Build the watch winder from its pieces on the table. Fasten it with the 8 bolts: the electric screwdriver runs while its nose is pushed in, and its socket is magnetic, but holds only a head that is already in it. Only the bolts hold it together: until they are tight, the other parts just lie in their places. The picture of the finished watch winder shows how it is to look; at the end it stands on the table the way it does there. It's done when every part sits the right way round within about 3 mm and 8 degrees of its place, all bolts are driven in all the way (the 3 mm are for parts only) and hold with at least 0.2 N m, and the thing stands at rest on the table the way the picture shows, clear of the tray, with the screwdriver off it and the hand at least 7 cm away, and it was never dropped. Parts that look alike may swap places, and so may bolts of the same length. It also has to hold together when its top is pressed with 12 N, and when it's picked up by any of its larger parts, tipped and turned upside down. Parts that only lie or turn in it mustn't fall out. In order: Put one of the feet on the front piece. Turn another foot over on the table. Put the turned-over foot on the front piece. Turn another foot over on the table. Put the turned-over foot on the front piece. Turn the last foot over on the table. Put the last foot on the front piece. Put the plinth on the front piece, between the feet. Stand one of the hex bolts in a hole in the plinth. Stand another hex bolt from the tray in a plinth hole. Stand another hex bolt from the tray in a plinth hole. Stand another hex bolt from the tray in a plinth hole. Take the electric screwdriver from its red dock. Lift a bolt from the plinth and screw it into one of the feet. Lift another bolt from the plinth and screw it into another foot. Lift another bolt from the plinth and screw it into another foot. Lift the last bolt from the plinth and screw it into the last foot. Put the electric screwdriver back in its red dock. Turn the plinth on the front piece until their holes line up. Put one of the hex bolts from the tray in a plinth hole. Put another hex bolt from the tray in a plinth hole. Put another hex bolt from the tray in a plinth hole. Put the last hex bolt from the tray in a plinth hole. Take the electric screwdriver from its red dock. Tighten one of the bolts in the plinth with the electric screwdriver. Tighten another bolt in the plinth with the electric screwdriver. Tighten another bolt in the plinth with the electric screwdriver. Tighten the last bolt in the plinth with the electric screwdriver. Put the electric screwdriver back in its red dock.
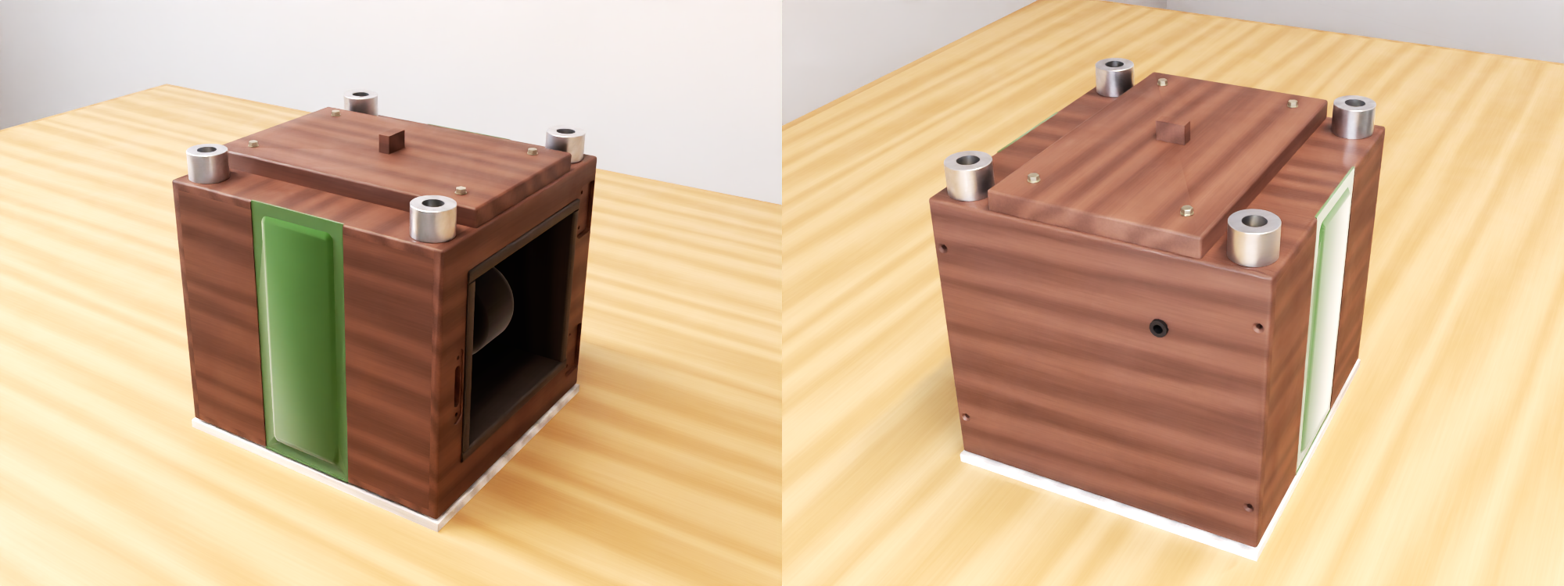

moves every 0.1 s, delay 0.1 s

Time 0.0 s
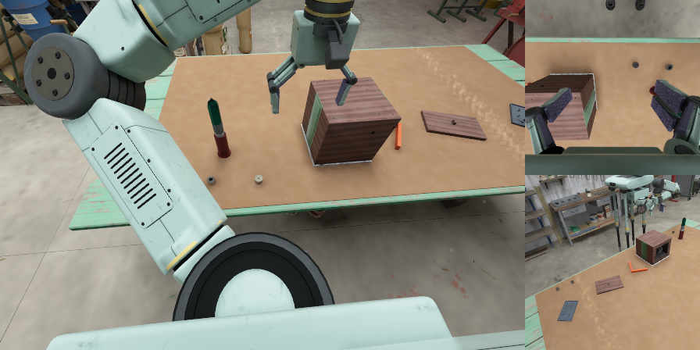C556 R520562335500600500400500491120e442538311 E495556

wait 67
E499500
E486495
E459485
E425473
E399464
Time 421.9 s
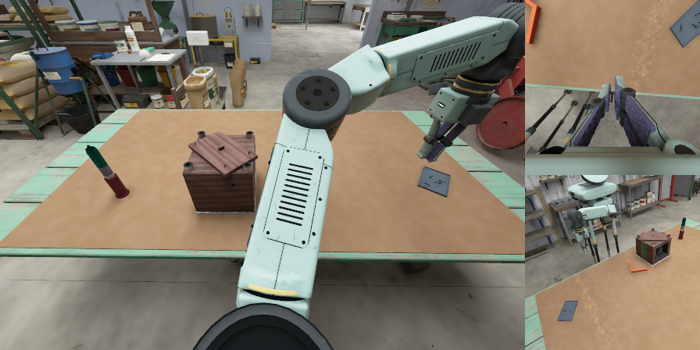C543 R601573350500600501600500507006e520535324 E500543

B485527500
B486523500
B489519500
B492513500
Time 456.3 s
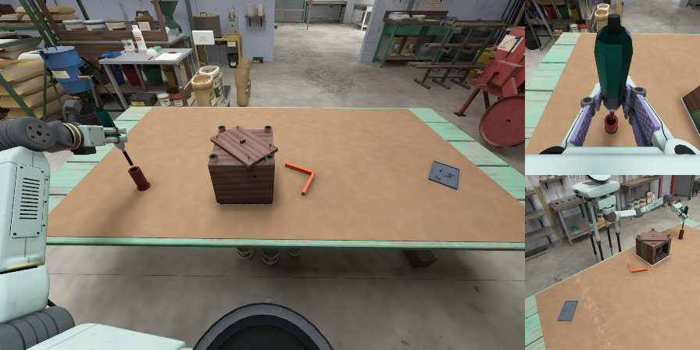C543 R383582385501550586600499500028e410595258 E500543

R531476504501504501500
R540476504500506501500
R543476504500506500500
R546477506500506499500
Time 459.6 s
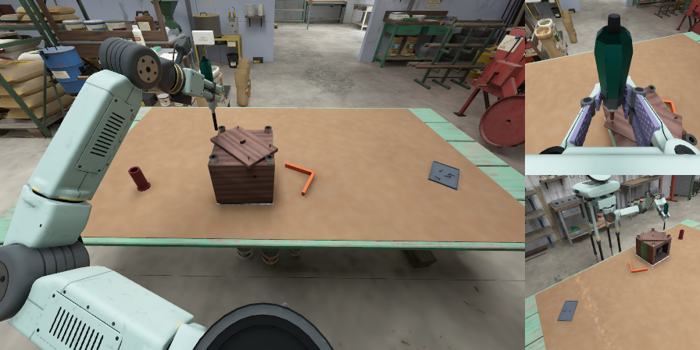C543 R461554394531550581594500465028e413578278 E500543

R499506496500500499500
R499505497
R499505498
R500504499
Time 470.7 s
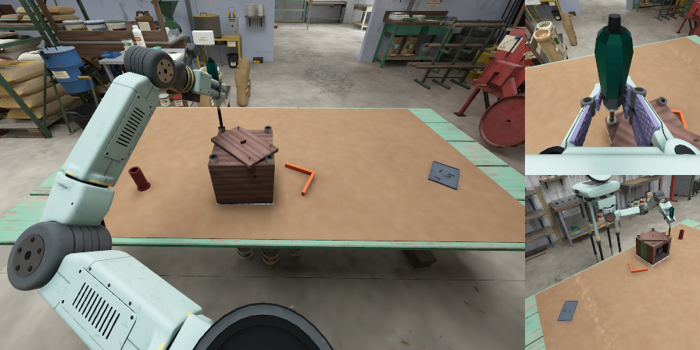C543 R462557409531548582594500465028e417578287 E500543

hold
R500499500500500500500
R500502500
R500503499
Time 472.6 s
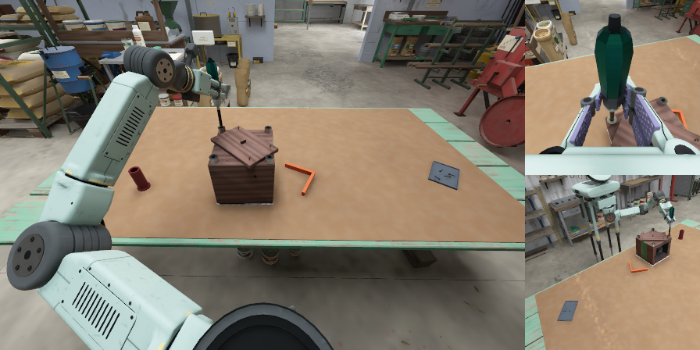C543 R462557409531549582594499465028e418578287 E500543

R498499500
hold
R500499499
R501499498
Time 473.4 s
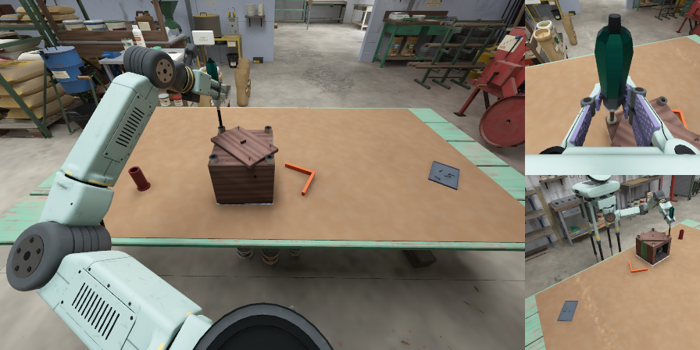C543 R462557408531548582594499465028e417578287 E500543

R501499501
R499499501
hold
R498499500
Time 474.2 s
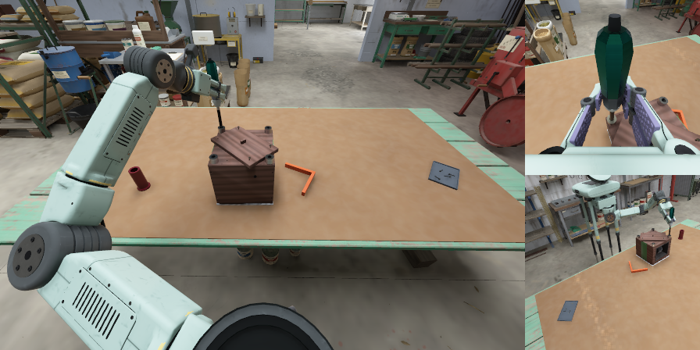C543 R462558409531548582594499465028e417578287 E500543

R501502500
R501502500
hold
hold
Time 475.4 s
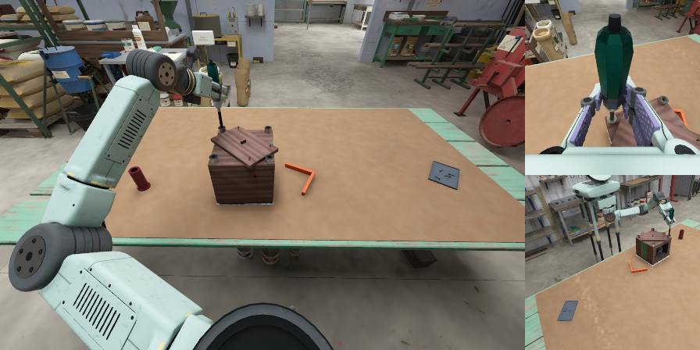C543 R462559409531549582594500465028e417579287 E500543

R501504499
R500503500
R500503500
R500500500
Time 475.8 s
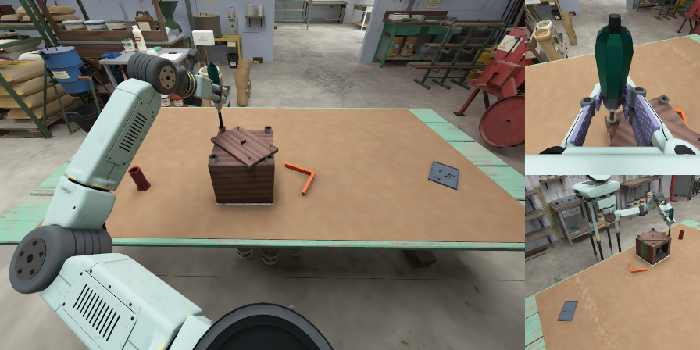C543 R462560409531548582594500465028e417580287 E500543

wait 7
R500499500
hold
hold
hold
R500499501
hold
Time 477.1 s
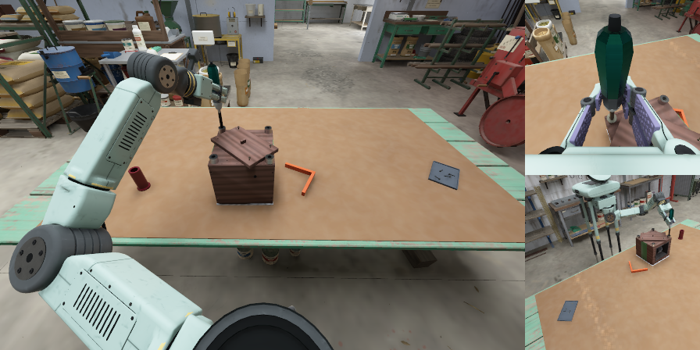C543 R462560409531549582594499465028e417579287 E500543

hold
R499498500
hold
R499499499
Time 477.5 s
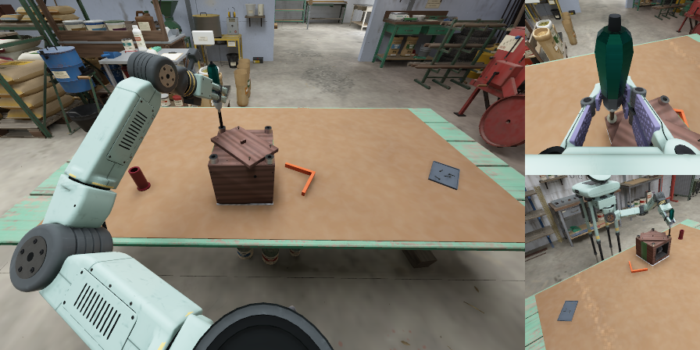C543 R462560409531549582594499465028e417579287 E500543

R500500498
R500499498
R501499498
R502499499
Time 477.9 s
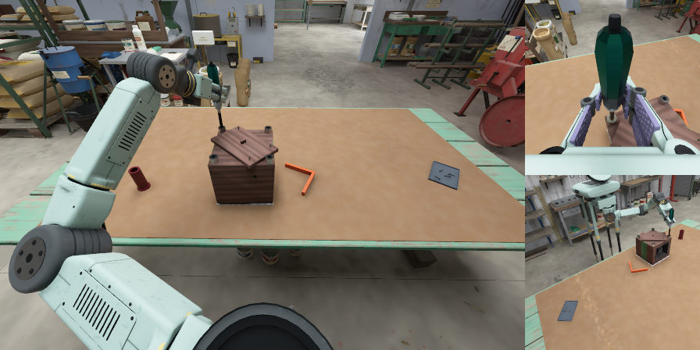C543 R462560409531548582594499465028e417579287 E500543

R501499500
R500499502
R499500501
R498500500
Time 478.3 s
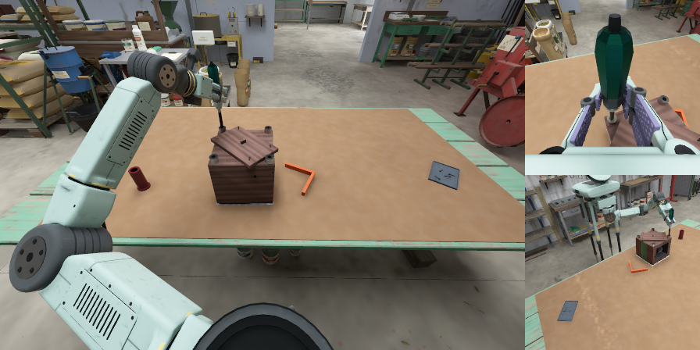C543 R462560409531549582594499465028e417579287 E500543

hold
R500499499
hold
hold
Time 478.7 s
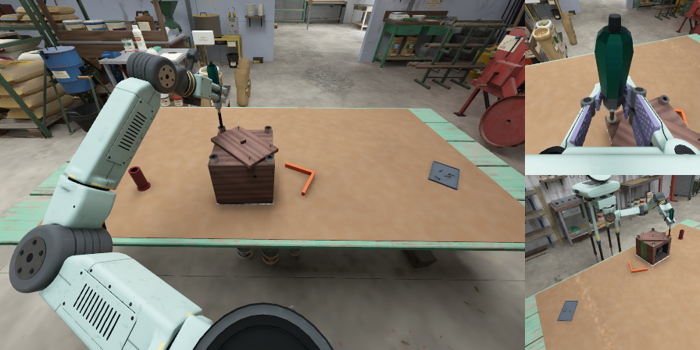C543 R462560409531548582594499465028e417579287 E500543

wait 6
R500500499
R500503499
R500506500
R500508500
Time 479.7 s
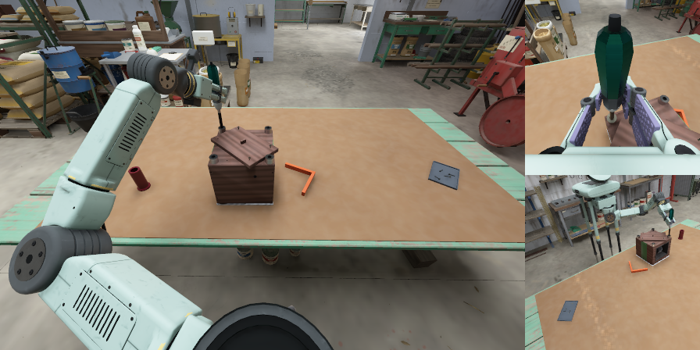C543 R462560409531548582594500465028e417580287 E500543

R500507501
R500506501
R500506502
R500506501
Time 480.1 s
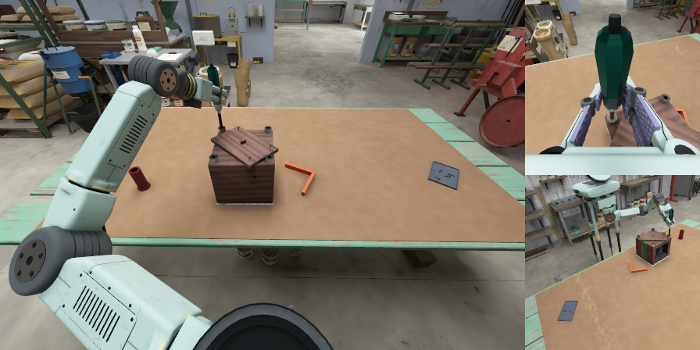C543 R462561408531548582594500465028e417580286 E500543

hold
R500507502
hold
R500507502
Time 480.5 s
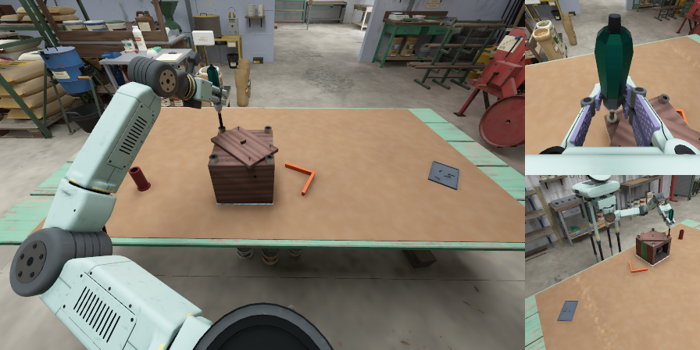C543 R462561408531548582594499465028e417581287 E500543

hold
hold
R500507502
hold
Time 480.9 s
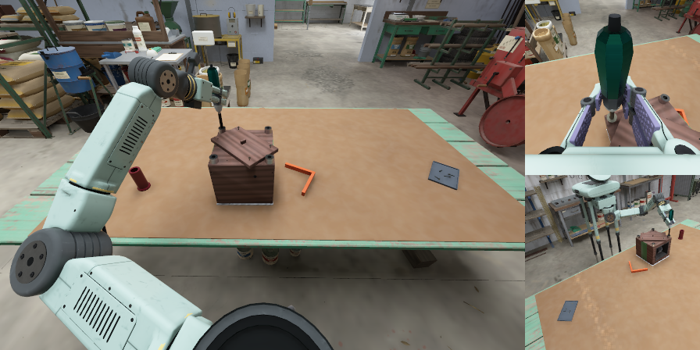C543 R462562409531548582594499465028e417581286 E500543

R500508502
hold
hold
hold
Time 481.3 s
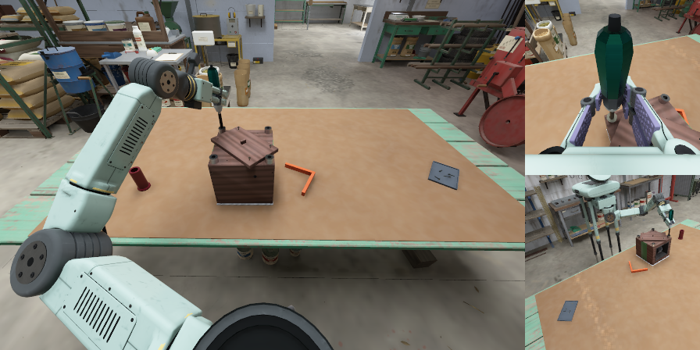C543 R462562409531548582594499465028e417581286 E500543

hold
hold
hold
hold
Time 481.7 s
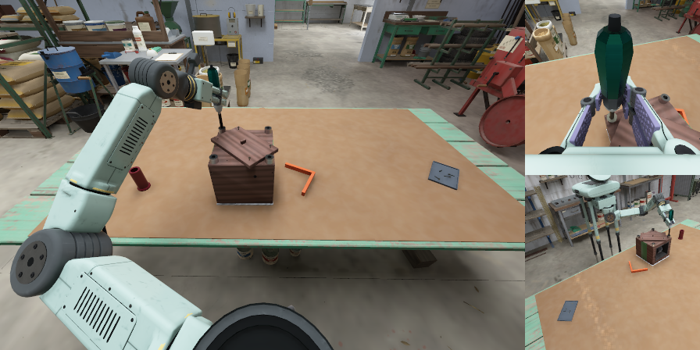C543 R462562409531548582594499465028e417581286 E500543

R500507501
hold
R500508502
hold
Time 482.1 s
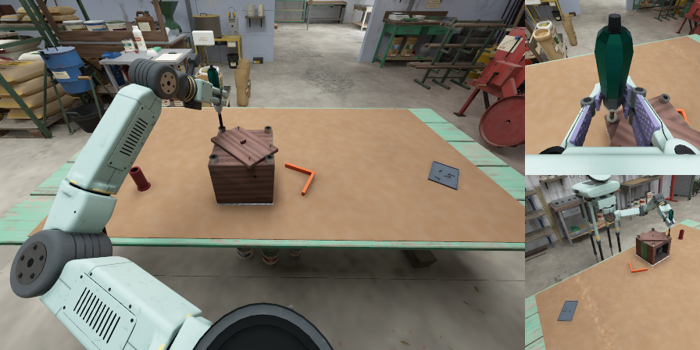C543 R462562408531547582594500465028e417581286 E500543

hold
hold
hold
hold
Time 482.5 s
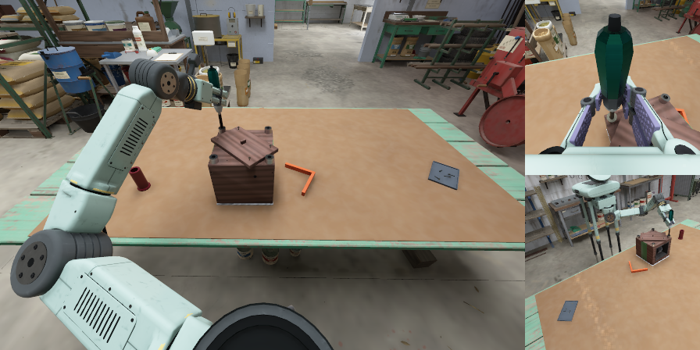C543 R462562409531548582594499465028e417581286 E500543

hold
R500508501
hold
hold
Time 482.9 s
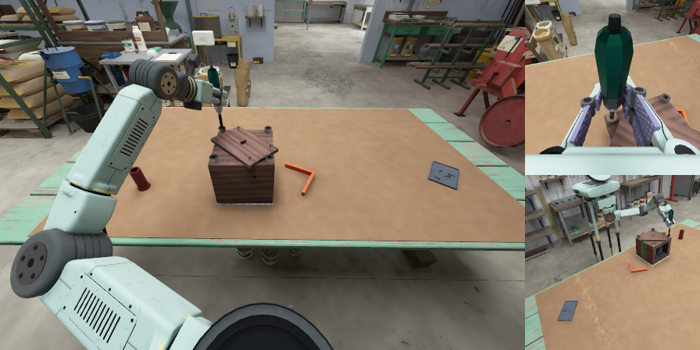C543 R462562408531547582594500465028e417582286 E500543

R500508502
hold
hold
hold
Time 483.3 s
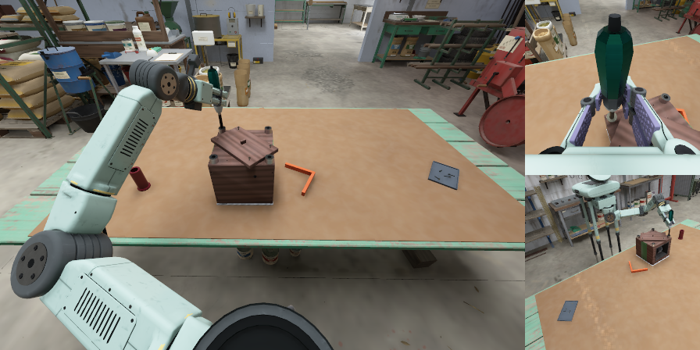C543 R462563408531547582594500465028e417582286 E500543

hold
R500508502
hold
hold
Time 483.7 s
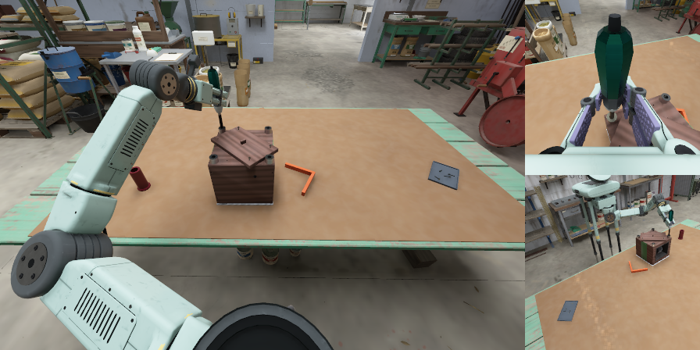C543 R462563409531548582594499465028e417582286 E500543

hold
R500508502
hold
hold
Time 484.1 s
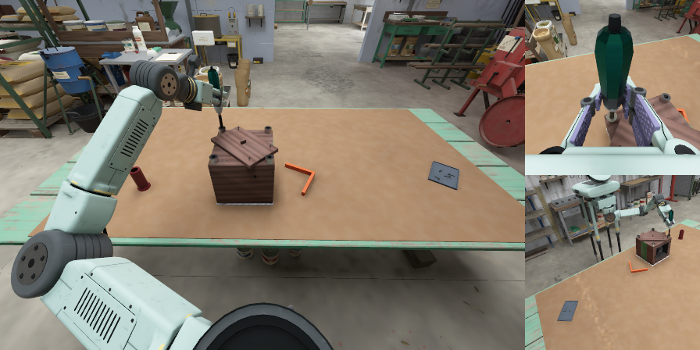C543 R462563409531548582594499465028e417582286 E500543

hold
R500508501
hold
hold
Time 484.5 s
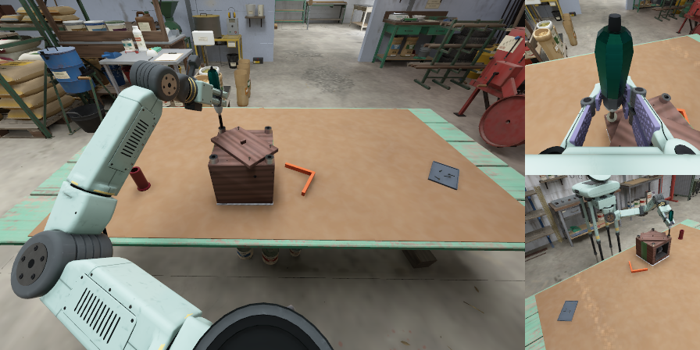C543 R462563408531547582594500465028e417582286 E500543

hold
hold
R500509502
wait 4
Re496483491
hold
hold
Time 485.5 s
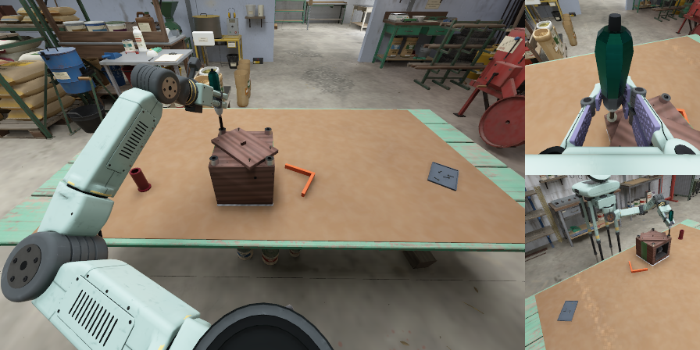C543 R462565409531547582594499465028e416582285 E500543

hold
hold
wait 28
R499507502
R499502502
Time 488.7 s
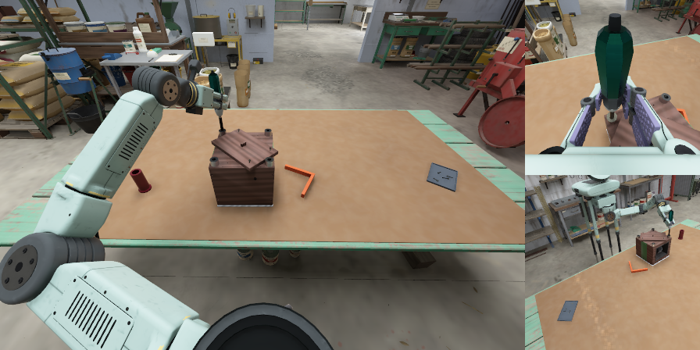C543 R462565409531547582594500465028e415580284 E500543

R499494502
R500485501
R504478501
R514472501
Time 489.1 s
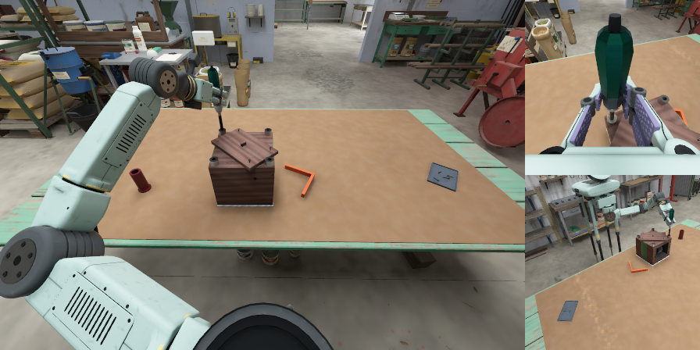C543 R463560409531549582593499465028e417575285 E500543

R524480504
R529490505
R527498504
R520500503
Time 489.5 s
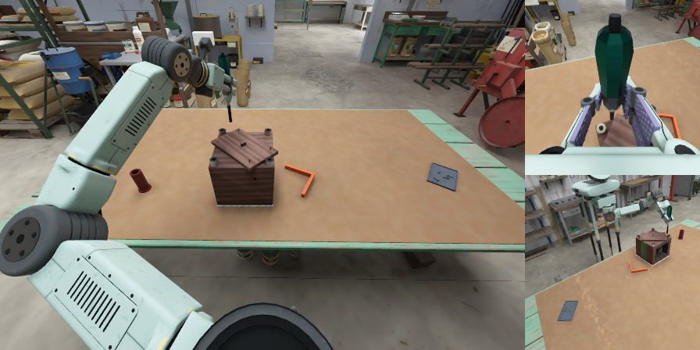C543 R472555410531549582594500465028e419570289 E500543

R512500502
R507500501
R504500500
hold
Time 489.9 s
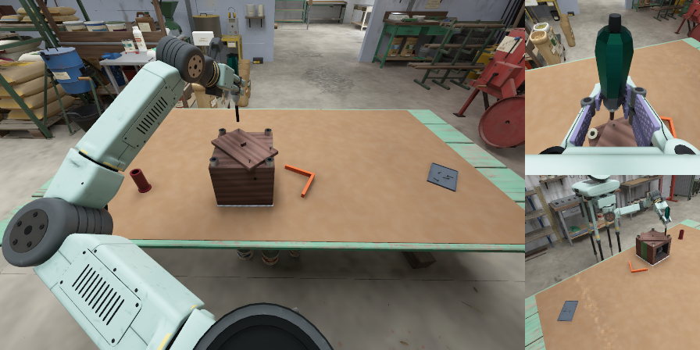C543 R477555411531549582594499465028e420569291 E500543

R501499499
hold
hold
hold
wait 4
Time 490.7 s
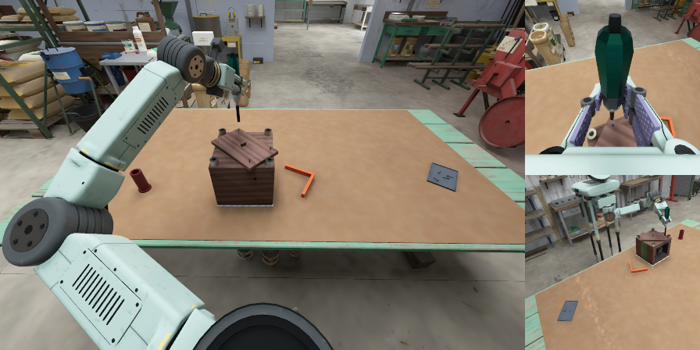C543 R478555411531549582594499465028e420569291 E500543

R500500499
R499502498
R499504496
R499505495
R499506494
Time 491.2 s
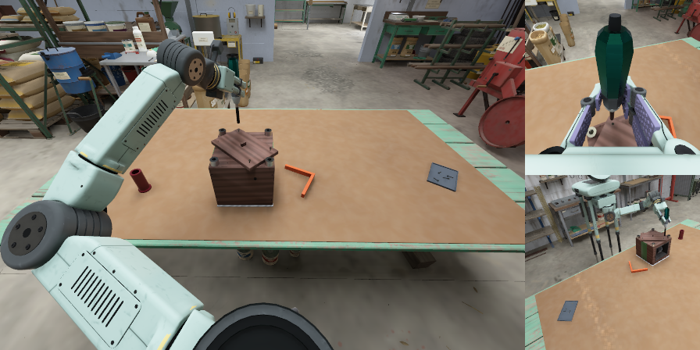C543 R477556410531548582594499465028e420570291 E500543

R499507495
R500507496500500499500
R500506498
R500505499
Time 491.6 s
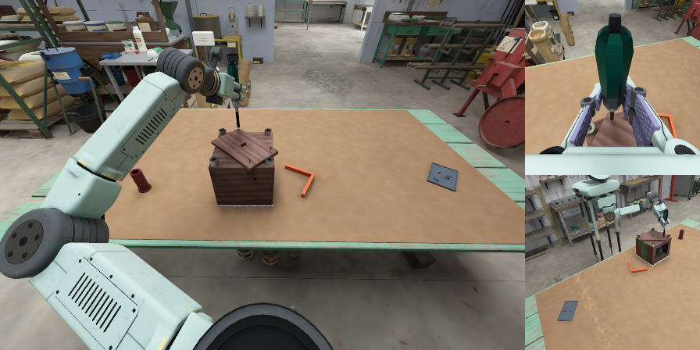C543 R477559408531548582594499465028e418572289 E500543

R500504499
R500503499
R500502499
R500502500
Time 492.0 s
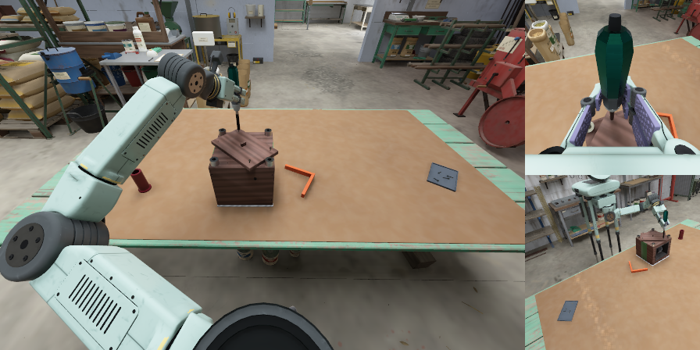C543 R477561408532548582594499465028e418573288 E500543

hold
R500502500499500500500
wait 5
R500503500
R500504500
R500505500
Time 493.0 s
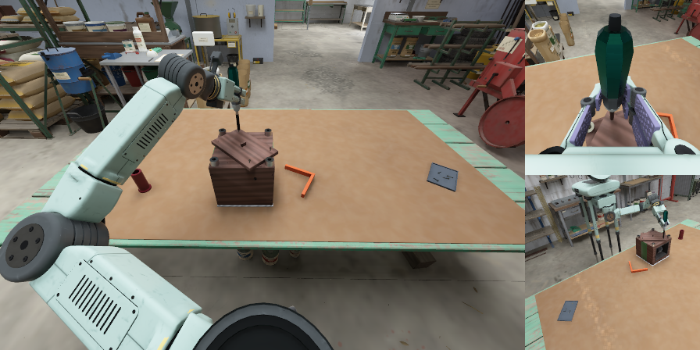C543 R477561408532548582594499465028e418574288 E500543

hold
hold
hold
R500502500
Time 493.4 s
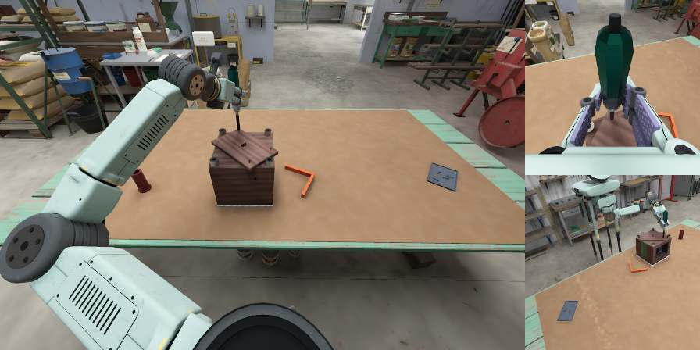C543 R477562408531548582594499465028e418574288 E500543

R500501500
R500499500
hold
hold
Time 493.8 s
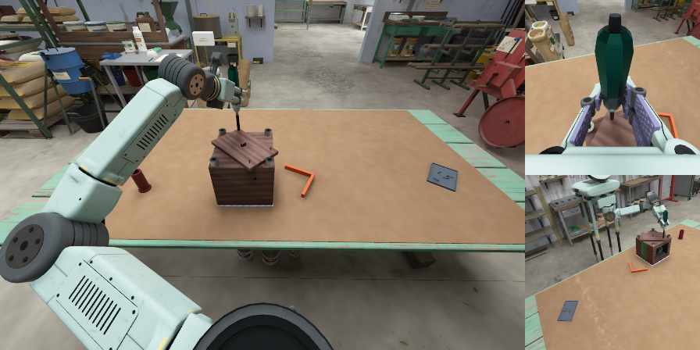C543 R477562408531548582594499465028e418574288 E500543

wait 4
R500499500
R500496500
R500491499
R500485499
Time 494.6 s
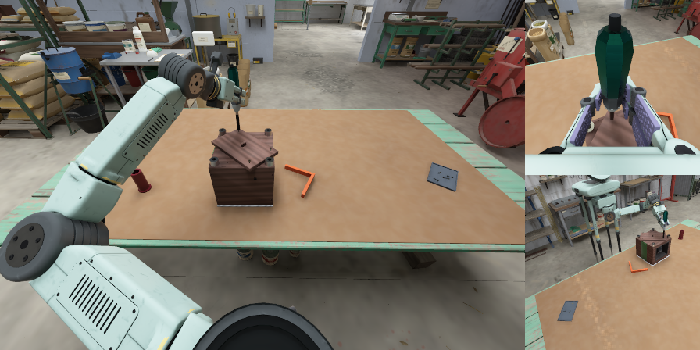C543 R477561408531549582594499465028e418573288 E500543

R506484499
R519487500
R531490501
R537495501
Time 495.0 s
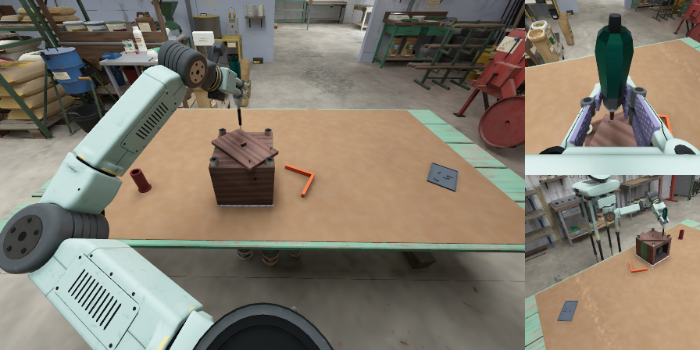C543 R481556408532549581593498464028e420569290 E500543

R538499500
R535501500
R530500500
R523499500
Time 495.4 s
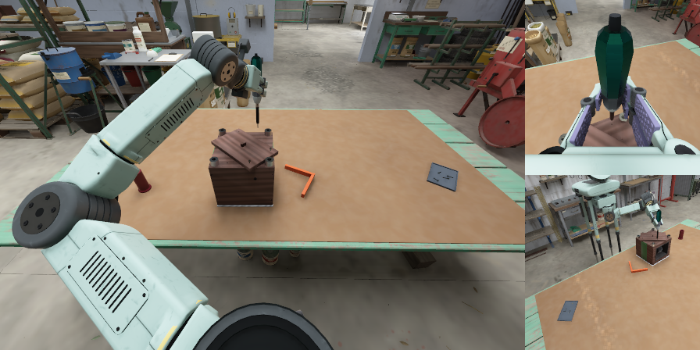C543 R496555408531549582594499465028e424564296 E500543

R514500500
R509500500
R505499500
hold
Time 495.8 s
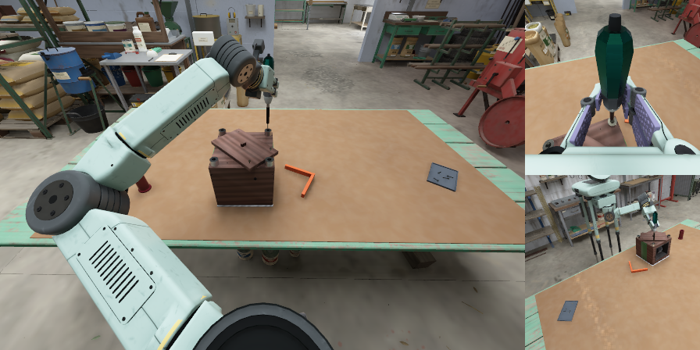C543 R503555409531549582594499465028e427563299 E500543

hold
hold
hold
hold
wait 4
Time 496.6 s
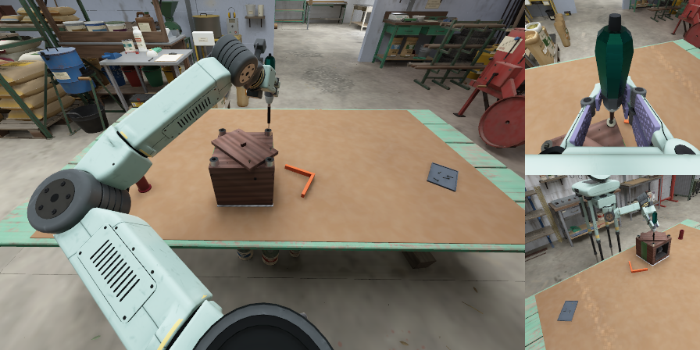C543 R504555409532549582594499465028e427563300 E500543

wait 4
R499501499
R499503498
R498504499
R498504499
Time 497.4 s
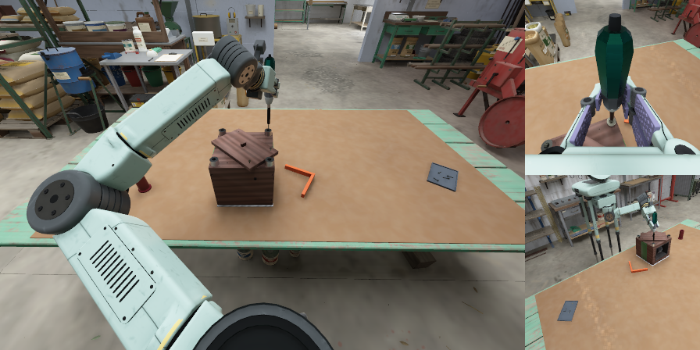C543 R504556408532549582594499465028e427563299 E500543

R499505499
R500505499
R500505500
R499504500
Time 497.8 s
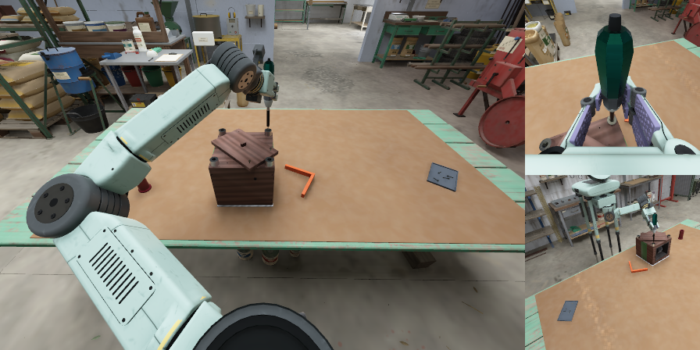C543 R503558408532549582594499465028e426564299 E500543

R499504499
R500504499
R501505499
R500499500500500500500
